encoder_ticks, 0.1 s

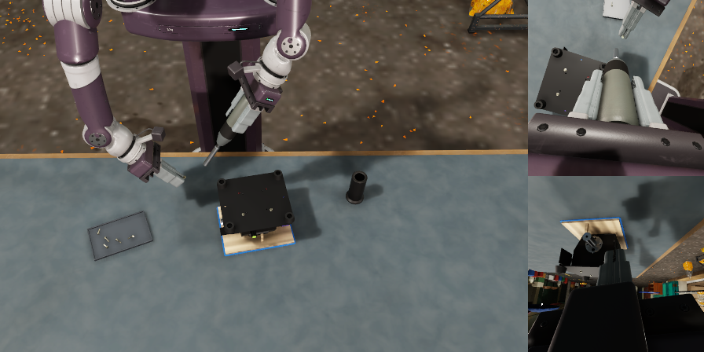R joints 7 51 39 81 79 41 -4, 432 -88 126, 7 65 -76, -97 -12 -19, 2. L joints -1 23 19 121 81 32 33, 403 66 303, 16 -53 -84, -95 -30 1, 36. Torso joints 833. Base. Camera 1145 117 1101, -59 1 -81, 2 100 -1
2126,2632,2495,2967,2948,2520,2004,2,2039,2310,2259,3427,2967,2412,2419,36,833,0,0,2048

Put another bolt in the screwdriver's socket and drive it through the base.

2127,2633,2495,2966,2949,2520,2003,0,2068,2336,2367,3388,3123,2481,2213,26,833,0,0,2048
